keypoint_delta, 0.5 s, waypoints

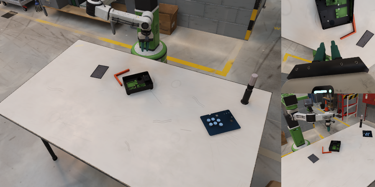R -54 899 1272, -14 99 -5, -96 -15 -23, 22. Base. Camera 1897, -7 73 68, 100 9 0

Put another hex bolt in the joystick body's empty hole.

R398570537439491460444475501 B500500500
